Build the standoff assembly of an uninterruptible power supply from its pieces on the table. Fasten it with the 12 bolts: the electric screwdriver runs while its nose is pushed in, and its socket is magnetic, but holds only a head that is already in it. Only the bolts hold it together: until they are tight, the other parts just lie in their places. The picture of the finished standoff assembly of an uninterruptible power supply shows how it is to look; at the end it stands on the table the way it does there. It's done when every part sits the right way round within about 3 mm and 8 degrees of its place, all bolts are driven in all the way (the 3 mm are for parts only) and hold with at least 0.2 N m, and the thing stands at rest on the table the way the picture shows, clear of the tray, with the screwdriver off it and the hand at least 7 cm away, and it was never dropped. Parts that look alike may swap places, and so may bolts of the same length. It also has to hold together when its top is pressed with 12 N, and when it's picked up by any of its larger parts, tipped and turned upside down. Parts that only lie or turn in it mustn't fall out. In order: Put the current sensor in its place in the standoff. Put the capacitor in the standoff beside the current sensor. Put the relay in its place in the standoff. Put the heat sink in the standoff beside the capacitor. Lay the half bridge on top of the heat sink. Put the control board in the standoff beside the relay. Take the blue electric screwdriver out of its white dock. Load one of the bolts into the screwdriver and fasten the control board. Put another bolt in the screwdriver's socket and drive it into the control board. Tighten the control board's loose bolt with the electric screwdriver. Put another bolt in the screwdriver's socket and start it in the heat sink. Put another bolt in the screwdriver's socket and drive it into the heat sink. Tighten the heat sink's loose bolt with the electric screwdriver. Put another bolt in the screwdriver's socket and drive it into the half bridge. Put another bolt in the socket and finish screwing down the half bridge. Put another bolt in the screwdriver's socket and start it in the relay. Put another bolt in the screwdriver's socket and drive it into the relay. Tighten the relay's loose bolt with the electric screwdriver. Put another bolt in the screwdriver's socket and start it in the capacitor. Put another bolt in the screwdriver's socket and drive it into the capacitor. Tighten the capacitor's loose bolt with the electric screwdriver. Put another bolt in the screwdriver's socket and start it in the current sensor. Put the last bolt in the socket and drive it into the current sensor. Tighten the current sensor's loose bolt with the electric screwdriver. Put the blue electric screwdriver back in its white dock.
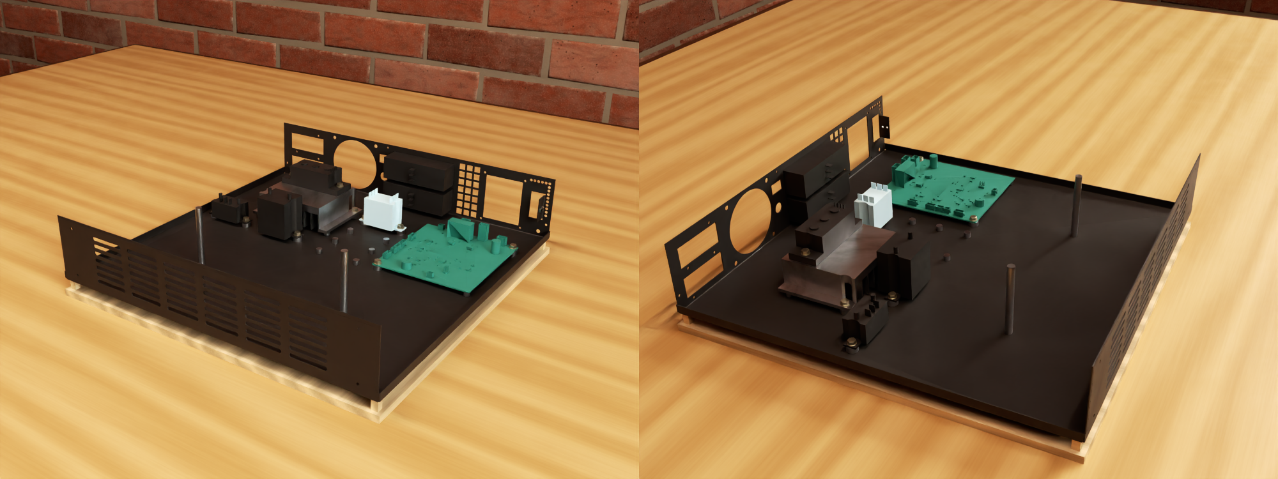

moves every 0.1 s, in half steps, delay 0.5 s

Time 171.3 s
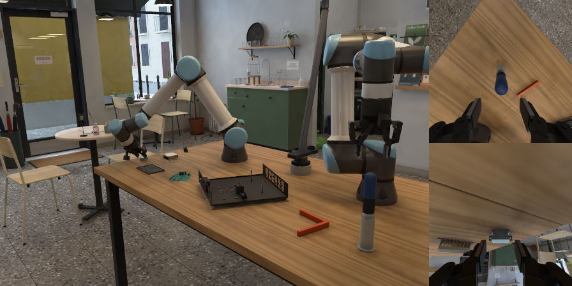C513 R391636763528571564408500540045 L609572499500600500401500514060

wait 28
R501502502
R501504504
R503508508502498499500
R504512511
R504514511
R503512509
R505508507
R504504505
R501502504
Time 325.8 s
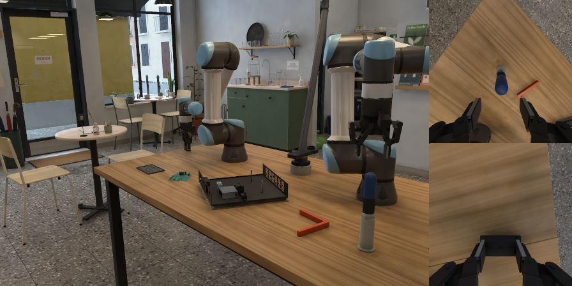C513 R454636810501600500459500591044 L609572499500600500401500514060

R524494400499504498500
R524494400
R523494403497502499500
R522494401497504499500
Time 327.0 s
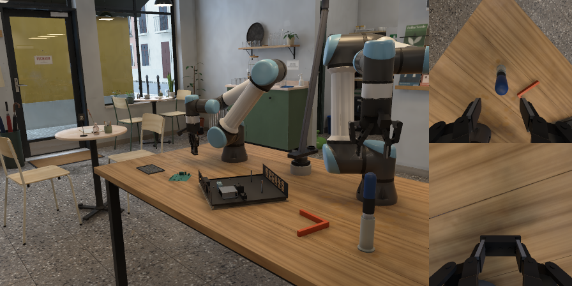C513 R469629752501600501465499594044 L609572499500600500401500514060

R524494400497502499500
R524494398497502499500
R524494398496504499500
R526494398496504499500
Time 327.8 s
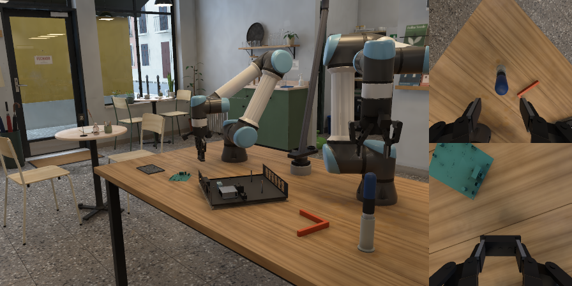C513 R480625708501600502469499595044 L609572499500600500401500514060

R526494398497502499500
R524494398497504499500
R523494397
R523494397497502499500
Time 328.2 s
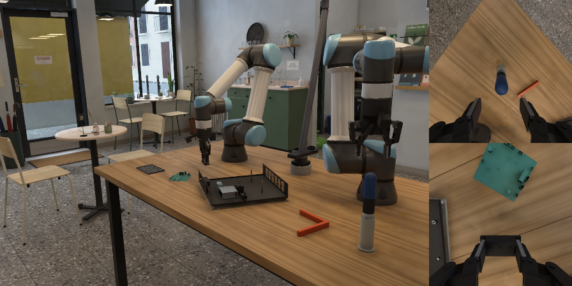C513 R486624686501600501471499596044 L609572499500600500401500514060

R524496398496504499500
R524496400
R526496398498502501500
R524496398498504501500
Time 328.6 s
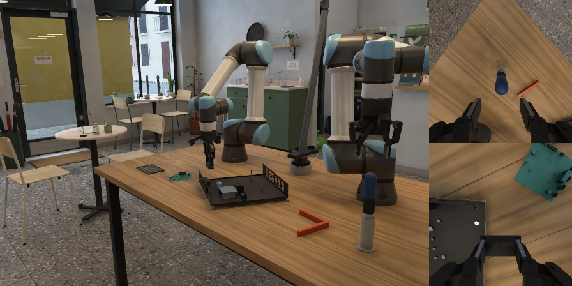C513 R492622664501600502474499596044 L609572499500600500401500514060

R523496397
R523496397497502499500
R523498407499504498500
R521504414
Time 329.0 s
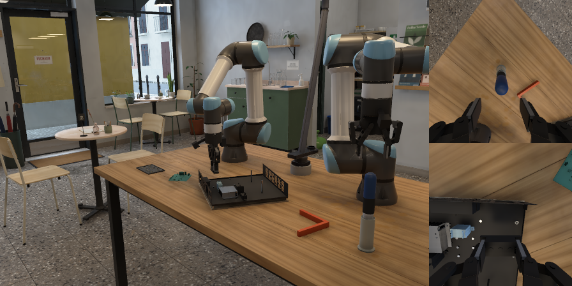C513 R497621643501600501475499597044 L609572499500600500401500514060

R517512433
R511520452
R506526468498502501500
R503528484 L500500500
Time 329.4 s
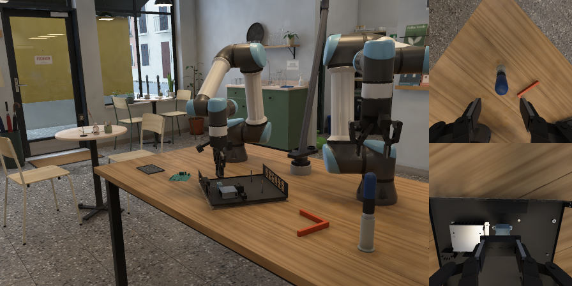C513 R503620620501600501478499597044 L609572499500600500401500514060

R501522496
R500514500
R500506500
hold
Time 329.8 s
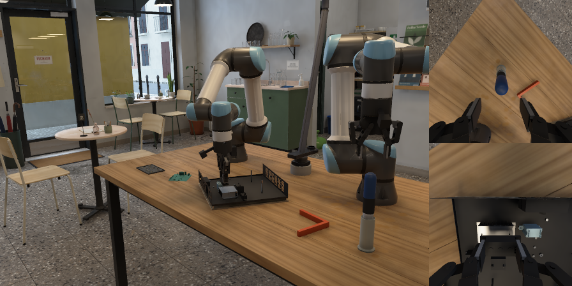C513 R506623607501600501479499598044 L609572499500600500401500514060

hold
hold
hold
hold
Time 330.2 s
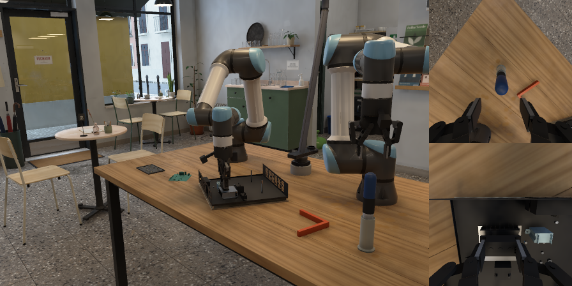C513 R507627606501600501480500598044 L609572499500600500401500514060

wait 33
R500502500498500501500
R501504497
R501506497498498501500
R500506500
R500504500
R500504500
R500506500
R500506500
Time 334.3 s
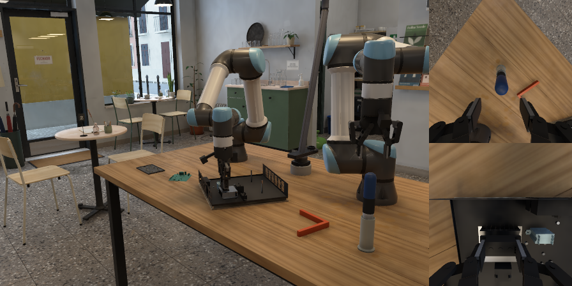C513 R507628606500600500480500598044 L609572499500600500401500514060

R500508500
R500510500
R500500500
hold
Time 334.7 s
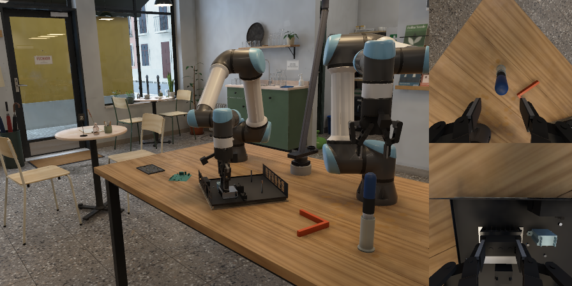C513 R507629606500600499479501598044 L609572499500600500401500514060

hold
hold
hold
hold
hold
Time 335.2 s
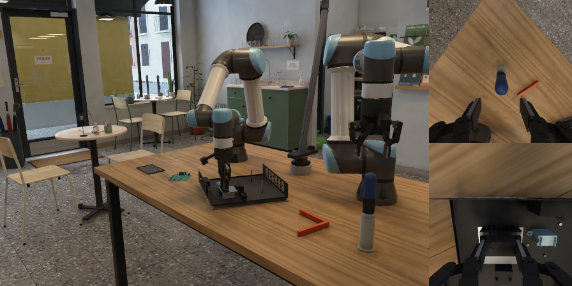C513 R507629606500600499479501598044 L609572499500600500401500514060

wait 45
R500500500500500500514
R500500500500500500509
hold
hold
hold
R500496500
R500492500
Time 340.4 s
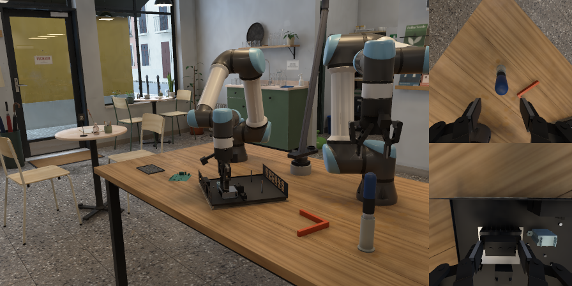C513 R507629606500600499479501598059 L609572499500600500401500514060

R499484503
R496478506500502500505
R490474514
R482474527500504500500
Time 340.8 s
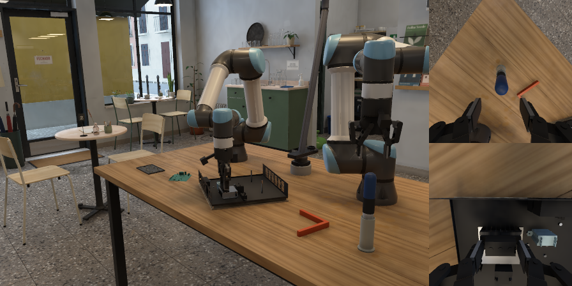C513 R507629606500600499479501598053 L609572499500600500401500514060

R469476545500508500500
R460484561502510499504
R452490574502510499500
R446494582500512500505
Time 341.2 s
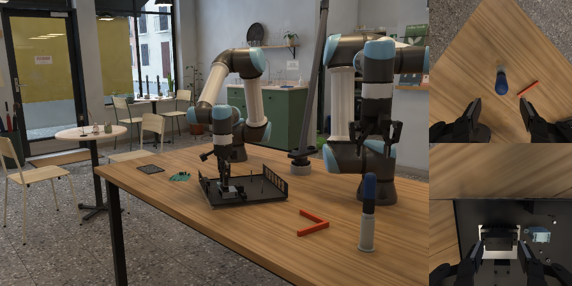C513 R506625607500600499479501598059 L609572499500600500401500514060

R441496586501514502500
R443496584503514501504
R443496584502512499500
R444496583502512499505
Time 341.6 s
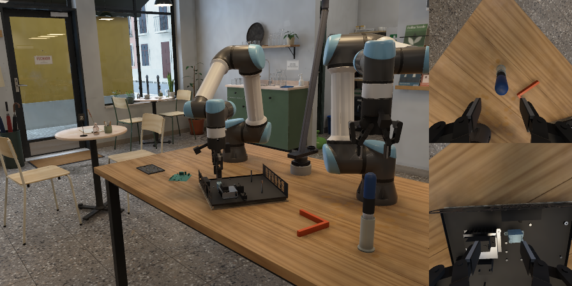C513 R499620618501600499485501599062 L609572499500600500401500514060

R445496585503514501500
R443496586503514501504
R441496586502514499500
R441496586502512499504
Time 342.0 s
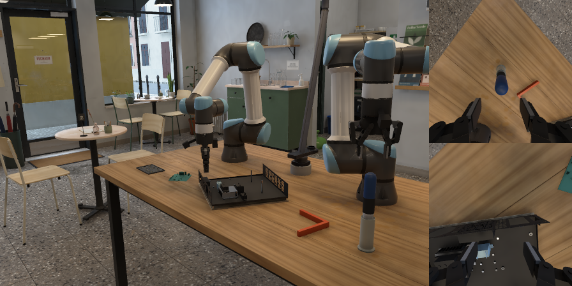C513 R486619637500600499495501600070 L609572499500600500401500514060

R446496581503512501500
R445494579503512501503
R452496568503510501500
R460496556503510501500
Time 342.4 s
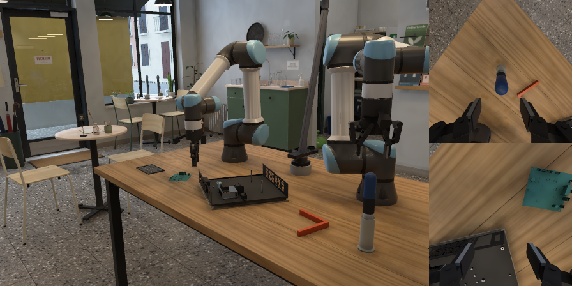C513 R473618656501600499505501600079 L609572499500600500401500514060

R473498539
R483500523503504501500
R491500512
hold
